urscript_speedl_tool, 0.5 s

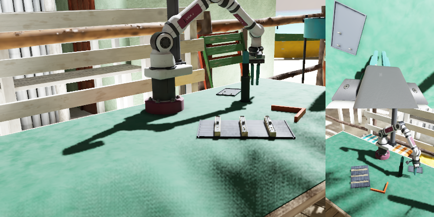R 430 334 1628, 1 100 9, 98 1 -18, 11. Camera 396, -1 26 96, 100 5 0

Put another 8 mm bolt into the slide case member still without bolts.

speedl(in_tool([0.126, -0.191, 0.022, 0.16, 0.01, -1.76]), a=5)
rq_move(220)
